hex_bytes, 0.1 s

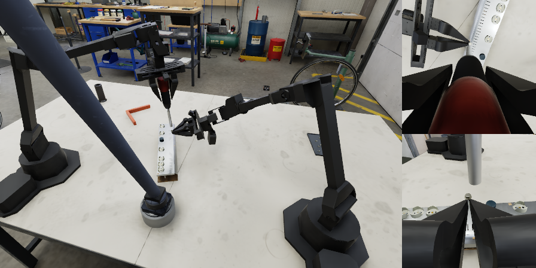R -95 465 623, -92 36 -12, -13 0 99, 2. L -117 317 626, 7 100 1, -93 7 -37, 34. Camera 571, 0 60 80, 100 -1 0

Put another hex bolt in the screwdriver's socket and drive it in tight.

81380F7FC8007FE80DFFF800800800800800800A27
